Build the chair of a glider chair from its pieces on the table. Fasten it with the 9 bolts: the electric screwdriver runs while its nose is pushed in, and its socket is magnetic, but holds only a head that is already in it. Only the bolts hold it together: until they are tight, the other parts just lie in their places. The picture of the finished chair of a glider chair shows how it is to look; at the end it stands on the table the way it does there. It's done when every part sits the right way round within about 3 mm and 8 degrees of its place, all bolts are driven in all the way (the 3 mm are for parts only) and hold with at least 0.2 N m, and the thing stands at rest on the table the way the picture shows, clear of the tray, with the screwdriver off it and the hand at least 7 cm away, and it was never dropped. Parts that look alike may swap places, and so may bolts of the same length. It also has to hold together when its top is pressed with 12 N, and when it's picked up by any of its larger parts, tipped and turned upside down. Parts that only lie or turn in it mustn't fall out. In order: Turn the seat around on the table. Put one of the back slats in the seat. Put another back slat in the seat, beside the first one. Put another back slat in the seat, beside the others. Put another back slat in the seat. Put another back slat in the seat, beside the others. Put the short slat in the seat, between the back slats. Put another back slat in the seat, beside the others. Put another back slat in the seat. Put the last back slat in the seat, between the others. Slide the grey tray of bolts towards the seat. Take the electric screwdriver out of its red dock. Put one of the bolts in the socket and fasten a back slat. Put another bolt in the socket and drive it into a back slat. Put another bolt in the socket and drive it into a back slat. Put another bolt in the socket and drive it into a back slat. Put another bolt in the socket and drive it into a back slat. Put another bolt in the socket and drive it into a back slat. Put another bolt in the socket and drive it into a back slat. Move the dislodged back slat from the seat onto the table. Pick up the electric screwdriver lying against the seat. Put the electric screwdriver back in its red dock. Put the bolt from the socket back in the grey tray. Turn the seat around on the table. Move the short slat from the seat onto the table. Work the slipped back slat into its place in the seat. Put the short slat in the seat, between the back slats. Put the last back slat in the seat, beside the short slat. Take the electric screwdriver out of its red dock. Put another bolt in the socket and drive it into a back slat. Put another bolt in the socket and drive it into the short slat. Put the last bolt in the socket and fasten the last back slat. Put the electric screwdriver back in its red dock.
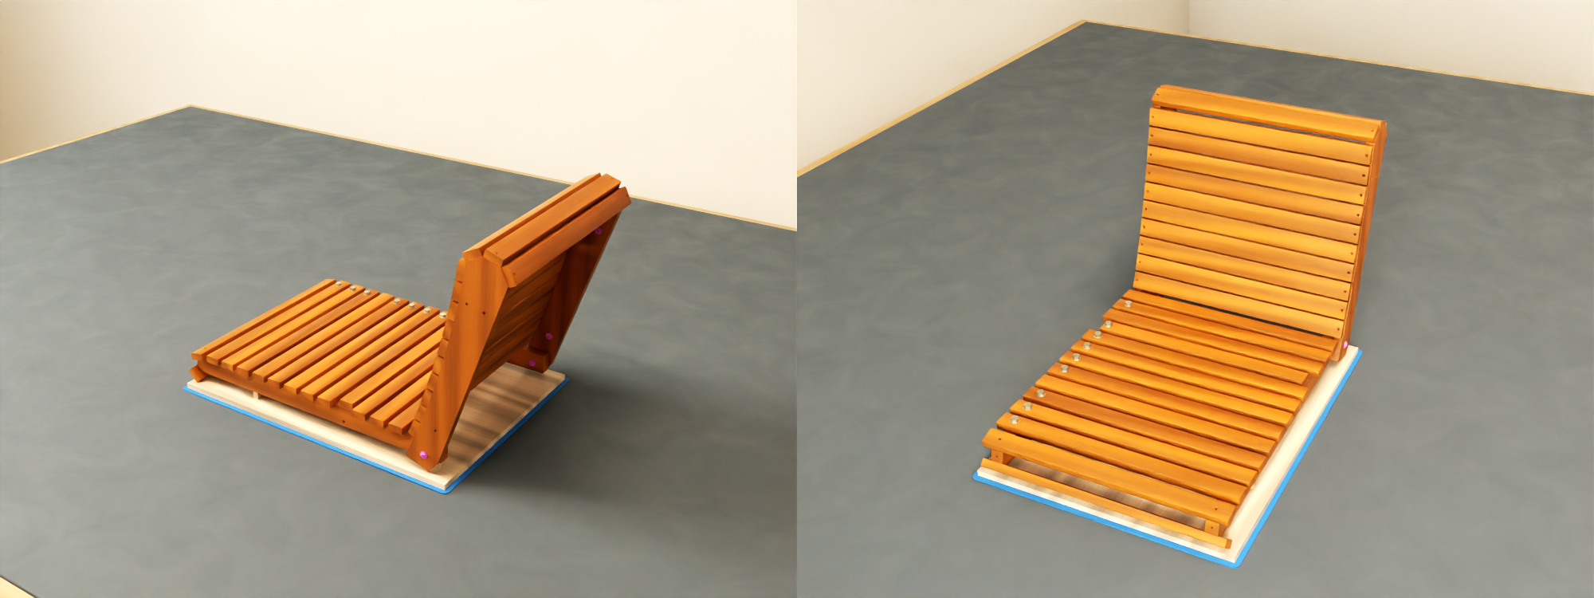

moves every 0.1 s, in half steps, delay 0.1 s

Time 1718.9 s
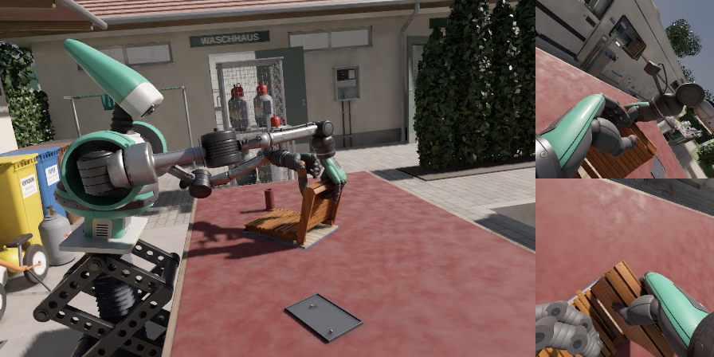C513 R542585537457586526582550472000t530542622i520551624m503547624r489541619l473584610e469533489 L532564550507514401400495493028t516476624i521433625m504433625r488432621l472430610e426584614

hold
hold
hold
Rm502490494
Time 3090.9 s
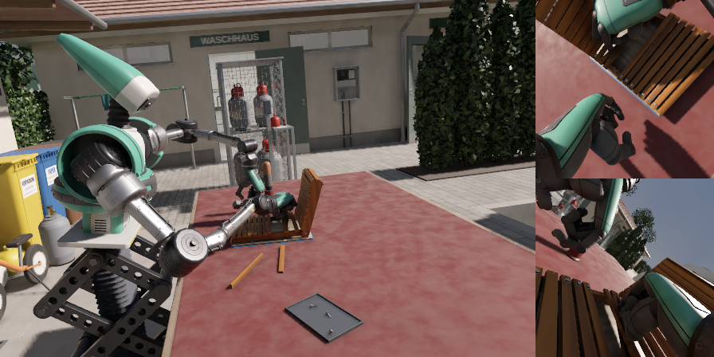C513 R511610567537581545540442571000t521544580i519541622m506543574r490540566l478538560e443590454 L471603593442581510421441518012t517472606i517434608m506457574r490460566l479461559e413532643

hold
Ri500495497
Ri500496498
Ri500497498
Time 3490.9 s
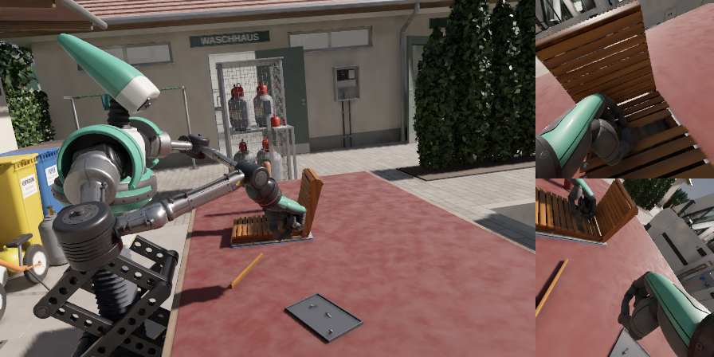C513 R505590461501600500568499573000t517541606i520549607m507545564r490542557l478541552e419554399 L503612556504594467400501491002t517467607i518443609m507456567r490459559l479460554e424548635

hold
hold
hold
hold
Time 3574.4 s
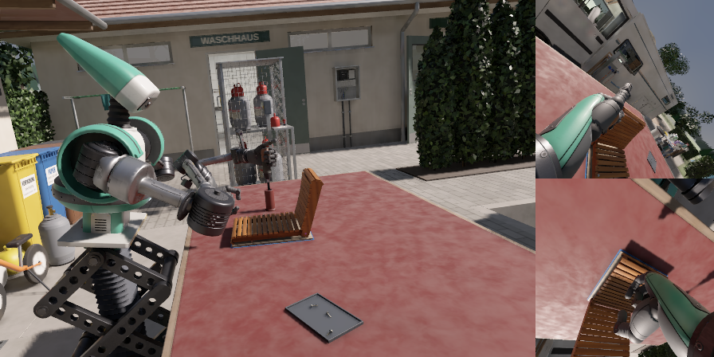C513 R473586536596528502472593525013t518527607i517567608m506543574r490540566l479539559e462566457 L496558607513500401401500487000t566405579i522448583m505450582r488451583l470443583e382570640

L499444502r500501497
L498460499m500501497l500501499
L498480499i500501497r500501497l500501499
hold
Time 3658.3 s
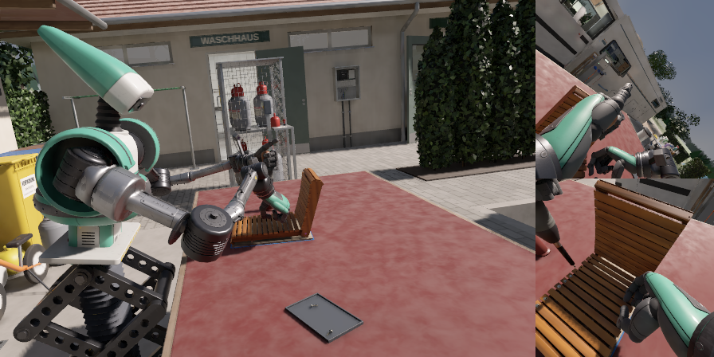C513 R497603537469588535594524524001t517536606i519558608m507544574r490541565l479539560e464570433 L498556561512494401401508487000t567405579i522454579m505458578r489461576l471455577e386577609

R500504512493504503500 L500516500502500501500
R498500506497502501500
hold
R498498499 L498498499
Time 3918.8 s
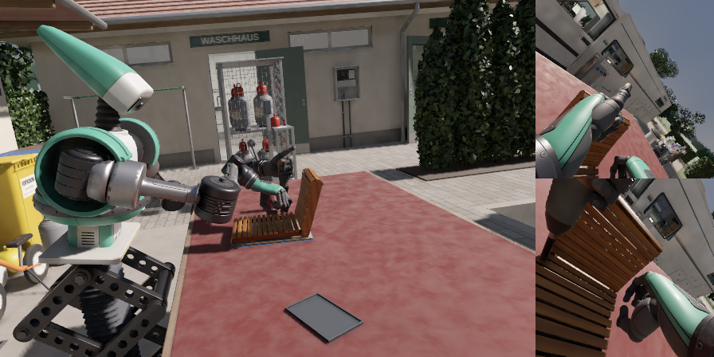C513 R504599535517598486598481492000t518536606i519558608m506543574r490540566l479539560e467559458 L512564560513497401401511487000t566405580i522458575m505462574r489465572l472458575e401589595

hold
hold
hold
hold
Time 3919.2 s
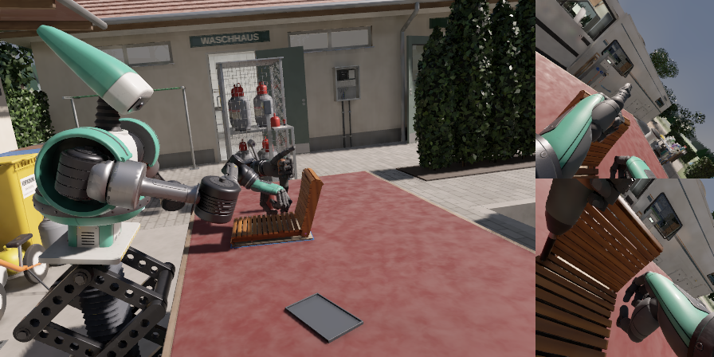C513 R504599535517598486598481492000t518536606i519558608m506543574r490540566l479539560e467559458 L512564560513497401401511487000t566405580i522458575m505462574r489465572l472458575e401589595

hold
hold
hold
hold
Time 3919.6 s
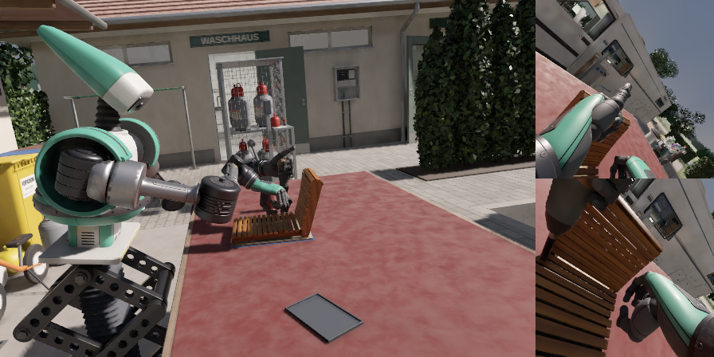C513 R504599535517598486598481492000t518536606i519558608m506543574r490540566l479539560e467559458 L512564560513497401401511487000t566405580i522458575m505462574r489465572l472458575e401589595

hold
hold
hold
hold
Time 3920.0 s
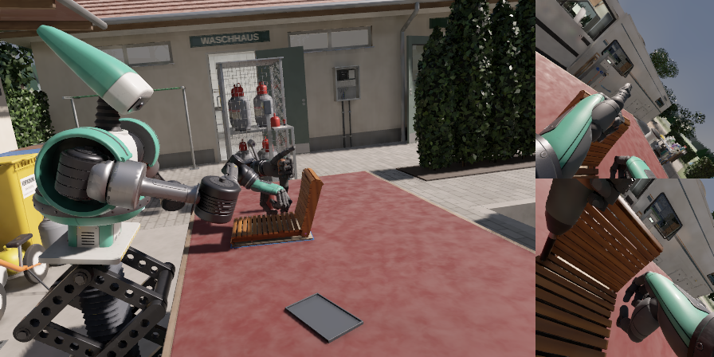C513 R504599535517598486598481492000t518536606i519558608m506543574r490540566l479539560e467559458 L512564560513497401401511487000t566405580i522458575m505462574r489465572l472458575e401589595

hold
hold
hold
hold
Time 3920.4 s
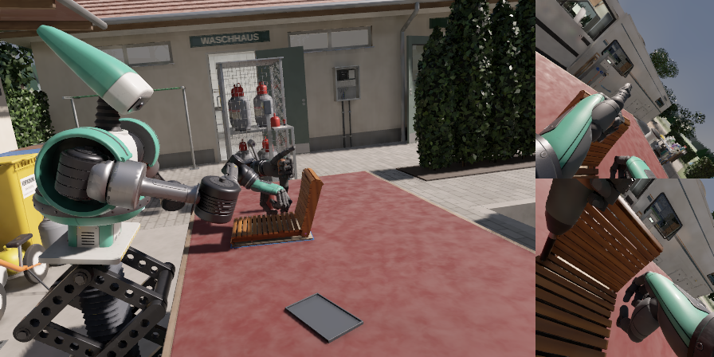C513 R504599535517598486598481492000t518536606i519558608m506543574r490540566l479539560e467559458 L512564560513497401401511487000t566405580i522458575m505462574r489465572l472458575e401589595

hold
hold
hold
hold
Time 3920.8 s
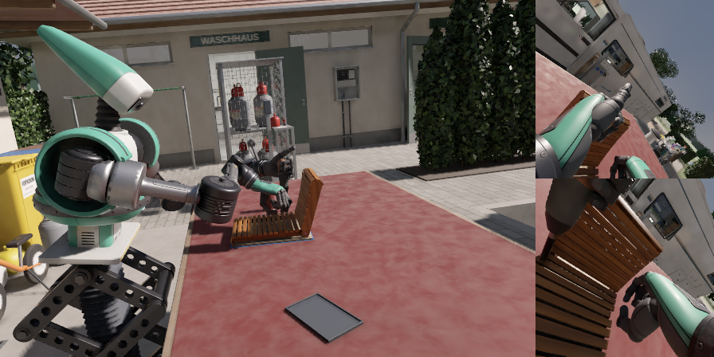C513 R504599535517598486598481492000t518536606i519558608m506543574r490540566l479539560e467559458 L512564560513497401401511487000t566405580i522458575m505462574r489465572l472458575e401589595

hold
hold
hold
hold
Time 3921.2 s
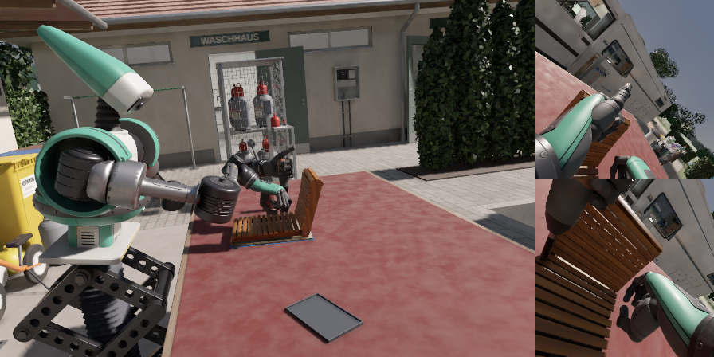C513 R504599535517598486598481492000t518536606i519558608m506543574r490540566l479539560e467559458 L512564560513497401401511487000t566405580i522458575m505462574r489465572l472458575e401589595

hold
hold
hold
hold
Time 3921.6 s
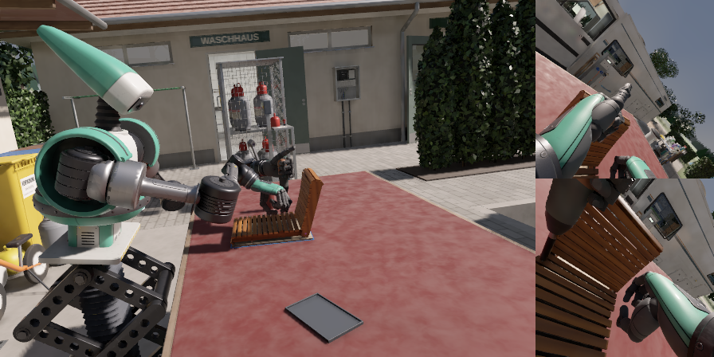C513 R504599535517598486598481492000t518536606i519558608m506543574r490540566l479539560e467559458 L512564560513497401401511487000t566405580i522458575m505462574r489465572l472458575e401589595

hold
hold
hold
hold
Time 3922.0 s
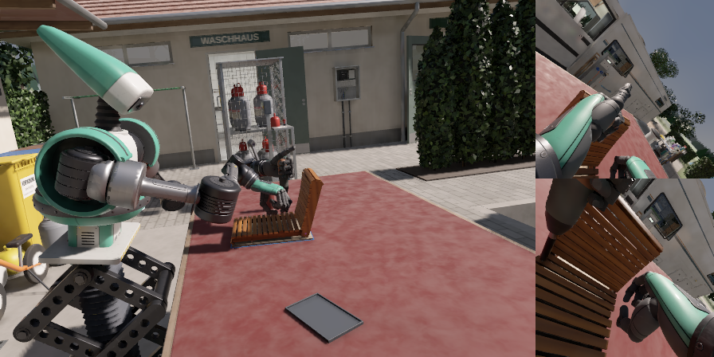C513 R504599535517598486598481492000t518536606i519558608m506543574r490540566l479539560e467559458 L512564560513497401401511487000t566405580i522458575m505462574r489465572l472458575e401589595

hold
hold
hold
hold
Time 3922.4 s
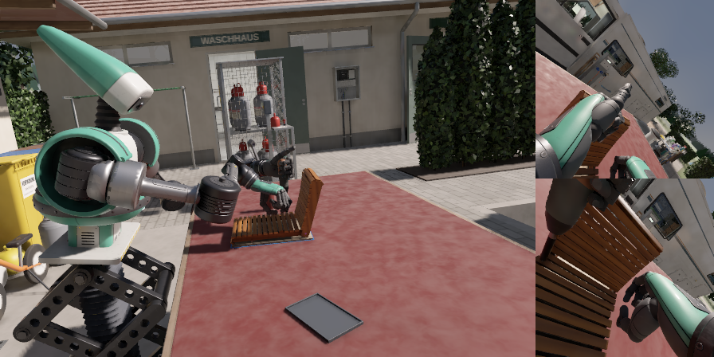C513 R504599535517598486598481492000t518536606i519558608m506543574r490540566l479539560e467559458 L512564560513497401401511487000t566405580i522458575m505462574r489465572l472458575e401589595

hold
hold
hold
hold
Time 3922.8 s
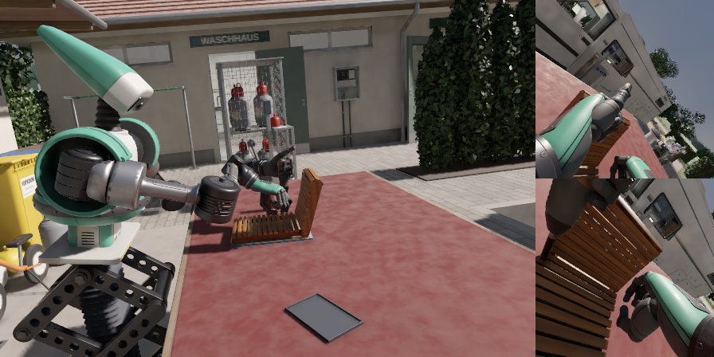C513 R504599535517598486598481492000t518536606i519558608m506543574r490540566l479539560e467559458 L512564560513497401401511487000t566405580i522458575m505462574r489465572l472458575e401589595

hold
hold
hold
Li500500496
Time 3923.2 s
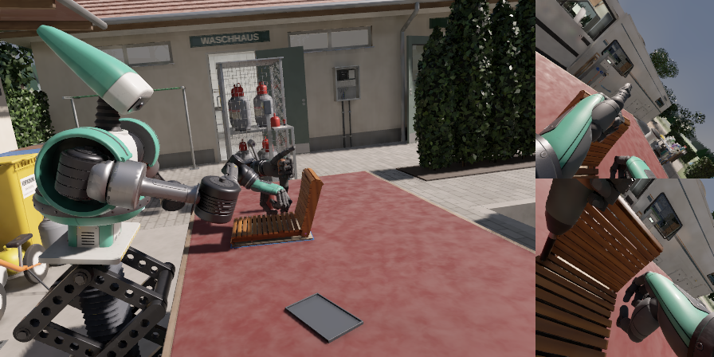C513 R504599535517598486598481492000t518536606i519558608m506543574r490540566l479539560e467559458 L512564560513497401401511487000t566405580i522458575m505462574r489465572l472458575e401589595

hold
hold
hold
hold
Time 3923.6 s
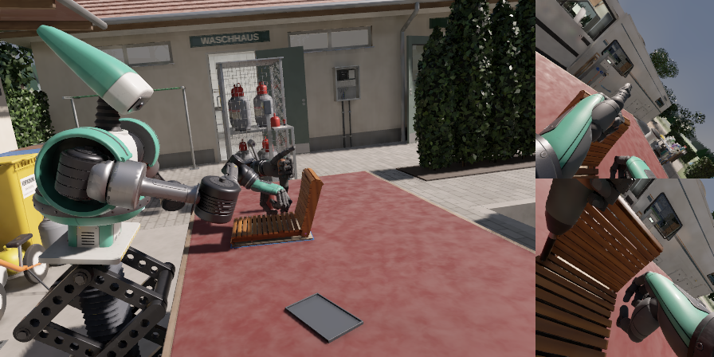C513 R504599535517598486598481492000t518536606i519558608m506543574r490540566l479539560e467559458 L512564560513497401401511487000t566405580i522458575m505462574r489465572l472458575e401589595

hold
hold
hold
hold
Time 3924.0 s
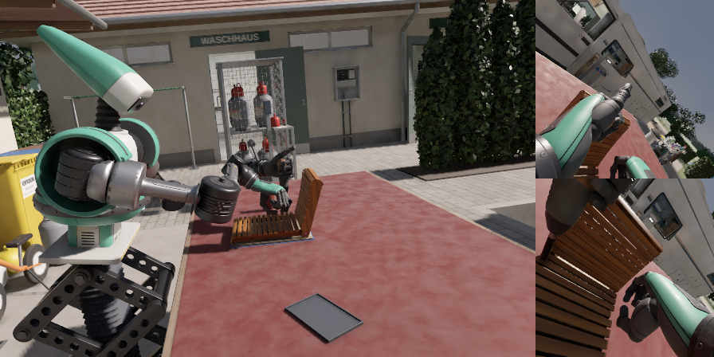C513 R504599535517598486598481492000t518536606i519558608m506543574r490540566l479539560e467559458 L512564560513497401401511487000t566405580i522458575m505462574r489465572l472458575e401589595

hold
hold
hold
hold
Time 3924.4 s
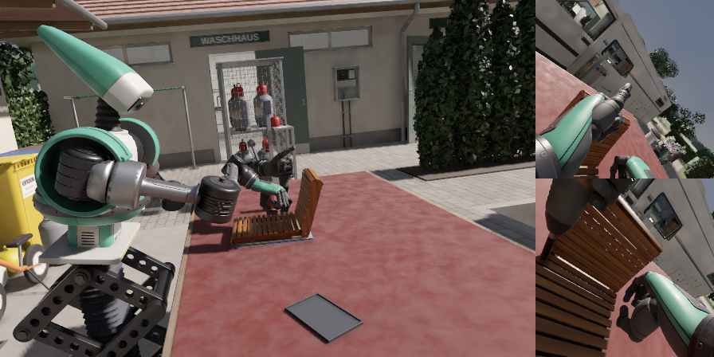C513 R504599535517598486598481492000t518536606i519558608m506543574r490540566l479539560e467559458 L512564560513497401401511487000t566405580i522458575m505462574r489465572l472458575e401589595

hold
hold
hold
hold
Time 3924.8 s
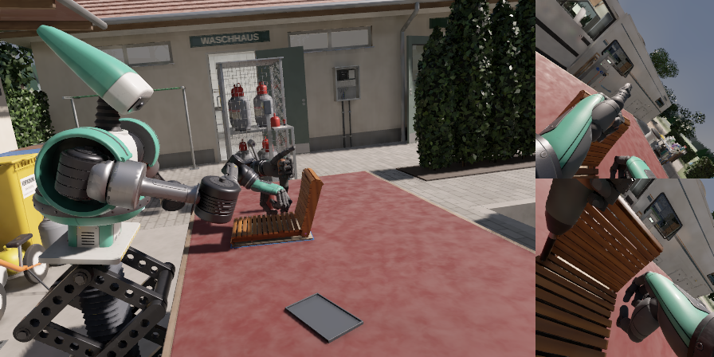C513 R504599535517598486598481492000t518536606i519558608m506543574r490540566l479539560e467559458 L512564560513497401401511487000t566405580i522458575m505462574r489465572l472458575e401589595

hold
hold
hold
hold
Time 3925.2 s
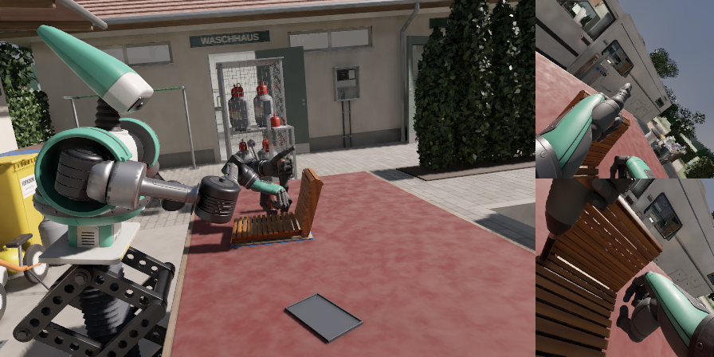C513 R504599535517598486598481492000t518536606i519558608m506543574r490540566l479539560e467559458 L512564560513497401401511487000t566405580i522458575m505462574r489465572l472458575e401589595

hold
hold
hold
hold
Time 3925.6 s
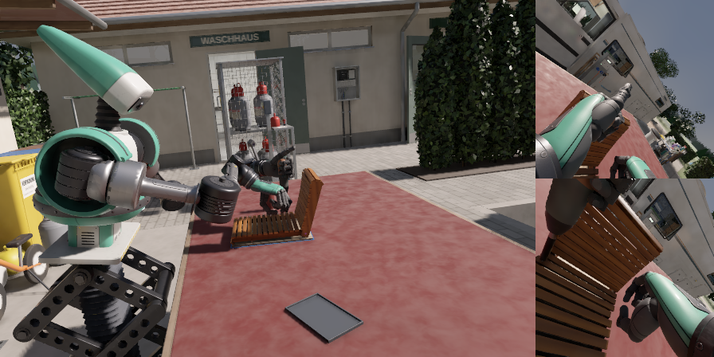C513 R504599535517598486598481492000t518536606i519558608m506543574r490540566l479539560e467559458 L512564560513497401401511487000t566405580i522458575m505462574r489465572l472458575e401589595

hold
hold
hold
hold
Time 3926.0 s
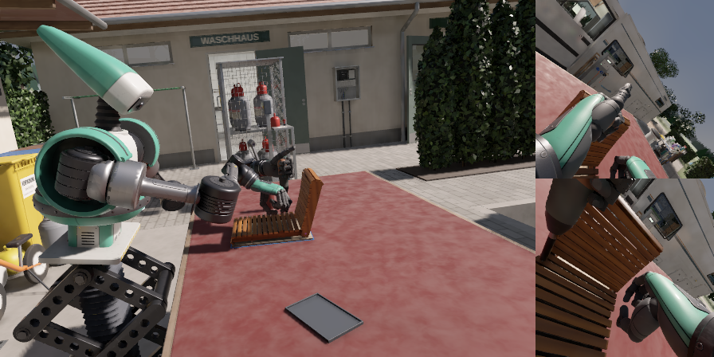C513 R504599535517598486598481492000t518536606i519558608m506543574r490540566l479539560e467559458 L512564560513497401401511487000t566405580i522458575m505462574r489465572l472458575e401589595

hold
hold
hold
hold
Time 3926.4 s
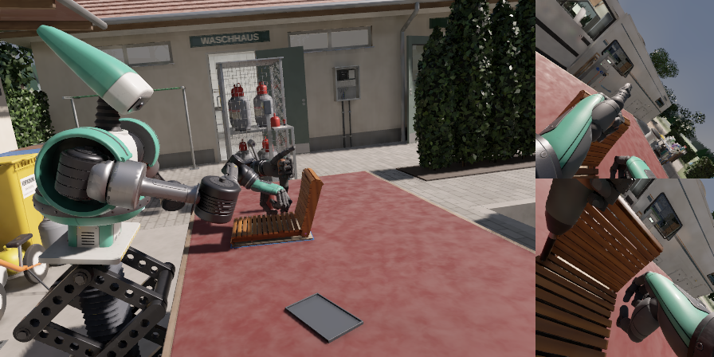C513 R504599535517598486598481492000t518536606i519558608m506543574r490540566l479539560e467559458 L512564560513497401401511487000t566405580i522458575m505462574r489465572l472458575e401589595

hold
hold
hold
hold
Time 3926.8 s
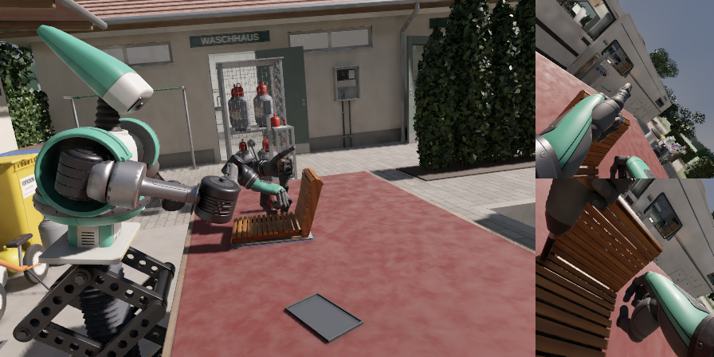C513 R504599535517598486598481492000t518536606i519558608m506543574r490540566l479539560e467559458 L512564560513497401401511487000t566405580i522458575m505462574r489465572l472458575e401589595

hold
hold
hold
hold
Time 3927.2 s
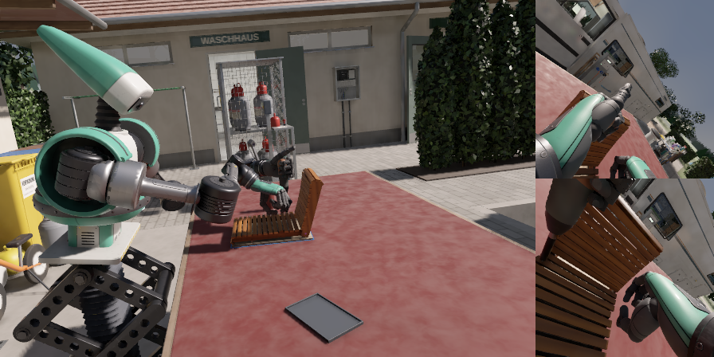C513 R504599535517598486598481492000t518536606i519558608m506543574r490540566l479539560e467559458 L512564560513497401401511487000t566405580i522458575m505462574r489465572l472458575e401589595

hold
hold
hold
hold
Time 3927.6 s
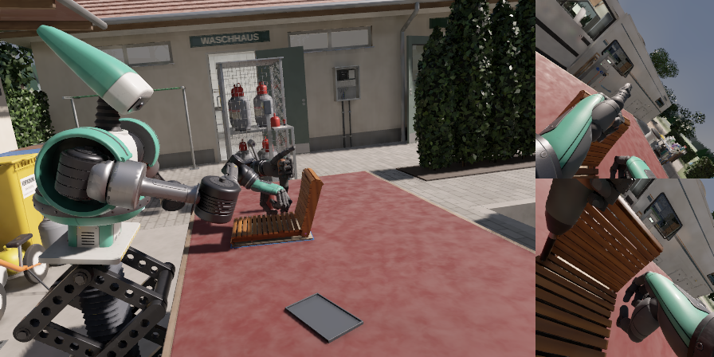C513 R504599535517598486598481492000t518536606i519558608m506543574r490540566l479539560e467559458 L512564560513497401401511487000t566405580i522458575m505462574r489465572l472458575e401589595

hold
hold
hold
hold
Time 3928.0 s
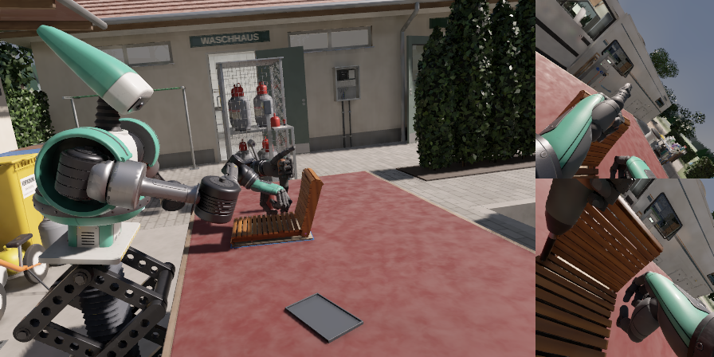C513 R504599535517598486598481492000t518536606i519558608m506543574r490540566l479539560e467559458 L512564560513497401401511487000t566405580i522458575m505462574r489465572l472458575e401589595

hold
hold
hold
hold
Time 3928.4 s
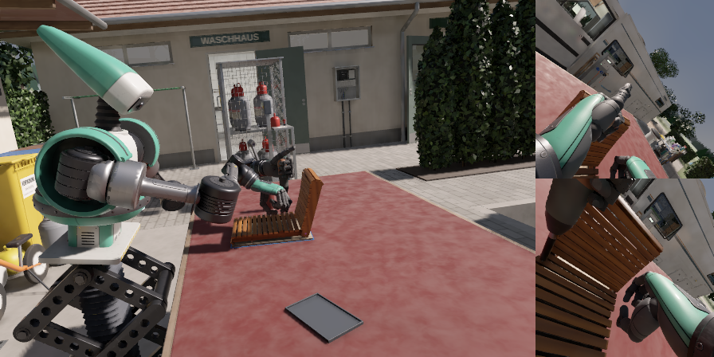C513 R504599535517598486598481492000t518536606i519558608m506543574r490540566l479539560e467559458 L512564560513497401401511487000t566405580i522458575m505462574r489465572l472458575e401589595

hold
hold
hold
hold
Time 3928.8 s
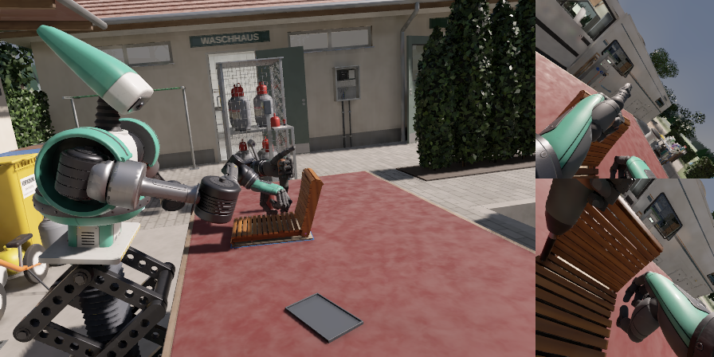C513 R504599535517598486598481492000t518536606i519558608m506543574r490540566l479539560e467559458 L512564560513497401401511487000t566405580i522458575m505462574r489465572l472458575e401589595

hold
hold
hold
hold
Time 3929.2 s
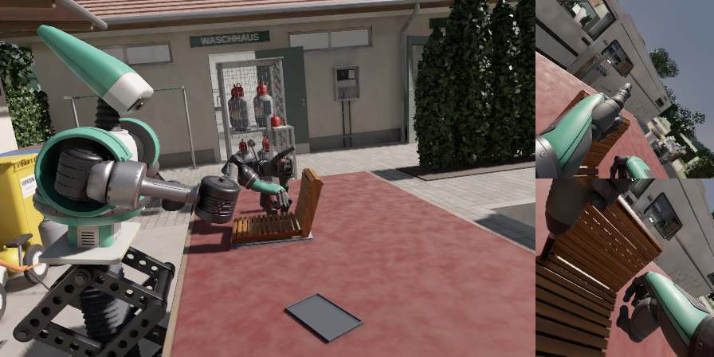C513 R504599535517598486598481492000t518536606i519558608m506543574r490540566l479539560e467559458 L512564560513497401401511487000t566405580i522458575m505462574r489465572l472458575e401589595

hold
hold
hold
hold
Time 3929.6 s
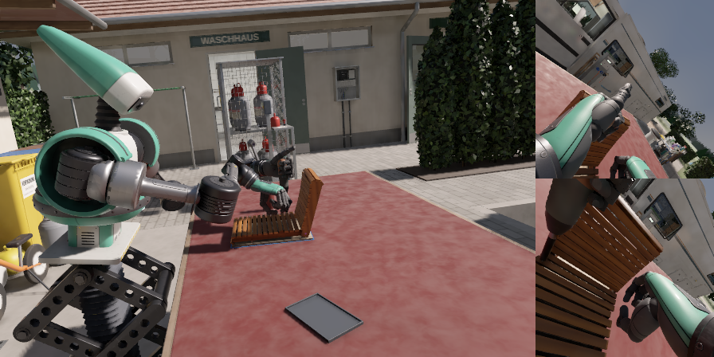C513 R504599535517598486598481492000t518536606i519558608m506543574r490540566l479539560e467559458 L512564560513497401401511487000t566405580i522458575m505462574r489465572l472458575e401589595

hold
hold
hold
L500500500498500499500
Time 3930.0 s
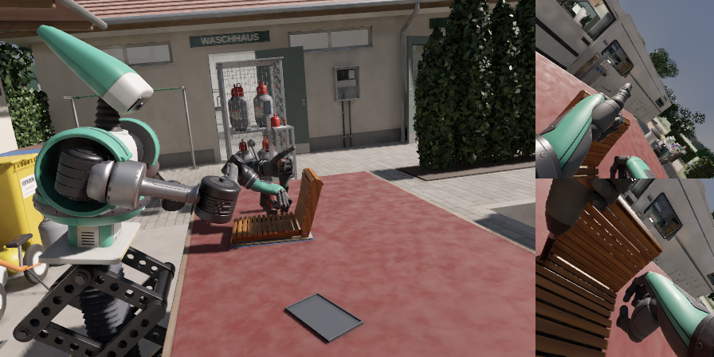C513 R504599535517598486598481492000t518536606i519558608m506543574r490540566l479539560e467559458 L512564560513497401401511487000t566405580i522458575m505462574r489465572l472458575e401589595

hold
L500504500496500499500
L500506500
L498510499
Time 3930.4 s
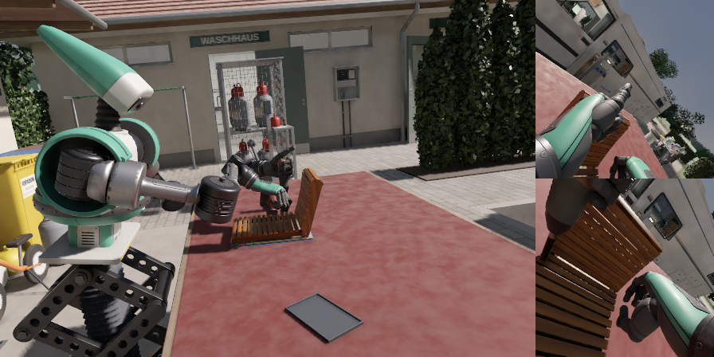C513 R504599535517598486598481492000t518536606i519558608m506543574r490540566l479539560e467559458 L512564560513496401401511487000t566405580i522458575m505462574r489465572l472458575e401590595

L498510499
L500510500
hold
Lm500499495
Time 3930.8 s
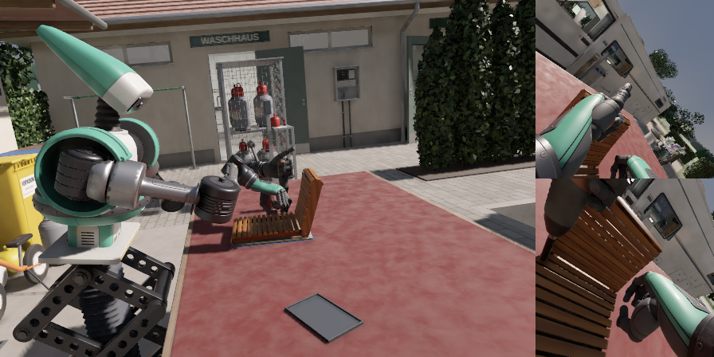C513 R504599535517598486598481492000t518536606i519558608m506543574r490540566l479539560e467559458 L512565561513496401402511487000t566405580i522458575m505462574r489465572l472458575e401590594

hold
L501508498
R500500500
hold
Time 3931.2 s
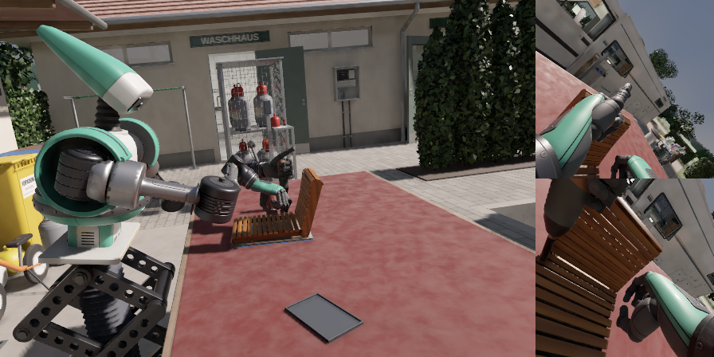C513 R504599535517598486598481492000t518536606i519558608m506543574r490540566l479539560e467559458 L512565561513497401402511487000t566405580i522458575m505462574r489465572l472458575e401590594

hold
hold
hold
hold
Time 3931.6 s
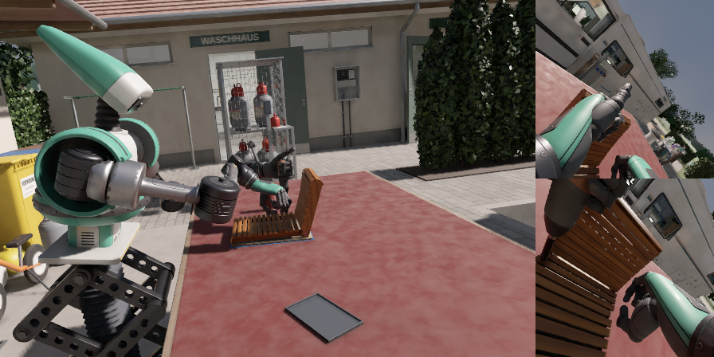C513 R504599535517598486598481492000t518536606i519558608m506543574r490540566l479539560e467559458 L512565560513497401402511487000t566405580i522458575m505462574r489465572l472458575e401590594

hold
hold
hold
hold
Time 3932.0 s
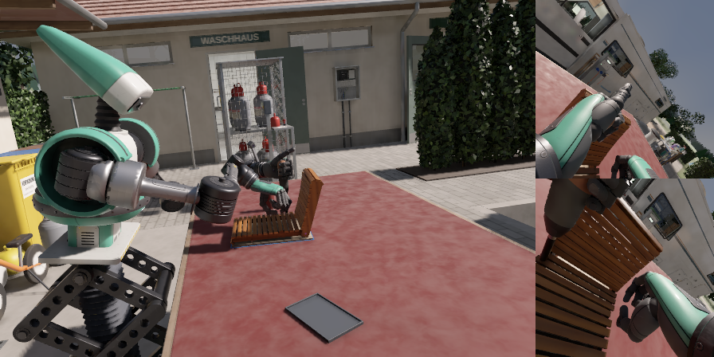C513 R504599535517598486598481492000t518536606i519558608m506543574r490540566l479539560e467559458 L512565560513497401402511487000t566405580i522458575m505462574r489465572l472458575e401590594

hold
hold
L500506500
hold
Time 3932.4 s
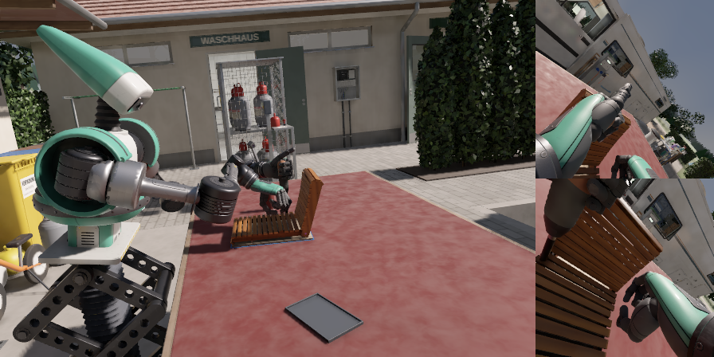C513 R504599535517598486598481492000t518536606i519558608m506543574r490540566l479539560e467559458 L512565560513497401402511487000t566405580i522458575m505462574r489465572l472458575e401590594

hold
hold
hold
L500506500
